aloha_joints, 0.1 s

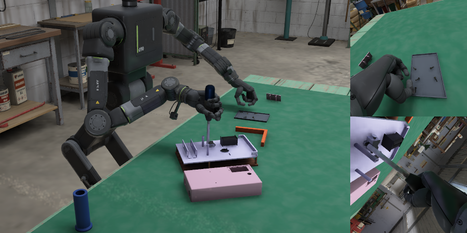R joints 13 27 -42 124 -39 -68 -31, 475 -196 182, 70 -70 -10, 69 71 -15, 0, tips 17 48 122, 23 58 124, 5 51 124, -10 37 75, -23 36 72. L joints -3 64 -24 118 17 -52 91, 402 335 30, 19 -30 -93, -85 -53 0, 3, tips 18 -34 106, 18 -60 108, 6 -43 74, -10 -40 66, -22 -39 59. Torso joints 308. Base. Camera 1030 -1446 719, -46 81 -37, 87 49 -1
[-0.054, 1.110, -0.426, 2.068, 0.294, -0.914, 1.584, 0.03, 0.018, -0.034, 0.106, 0.018, -0.060, 0.108, 0.006, -0.043, 0.074, -0.010, -0.040, 0.066, -0.022, -0.039, 0.059, 0.224, 0.471, -0.733, 2.171, -0.684, -1.188, -0.549, 0.00, 0.017, 0.048, 0.122, 0.023, 0.058, 0.124, 0.005, 0.051, 0.124, -0.010, 0.037, 0.075, -0.023, 0.036, 0.072, 0.308, 0.000, 0.000, 0.000]

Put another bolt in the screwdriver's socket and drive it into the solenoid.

[-0.054, 1.110, -0.426, 2.068, 0.293, -0.913, 1.584, 0.03, 0.017, -0.034, 0.107, 0.019, -0.060, 0.108, 0.006, -0.044, 0.074, -0.010, -0.040, 0.066, -0.021, -0.039, 0.059, 0.229, 0.469, -0.732, 2.168, -0.677, -1.187, -0.551, 0.00, 0.016, 0.053, 0.120, 0.023, 0.056, 0.123, 0.005, 0.048, 0.123, -0.010, 0.041, 0.066, -0.021, 0.039, 0.060, 0.308, 0.000, 0.000, 0.000]
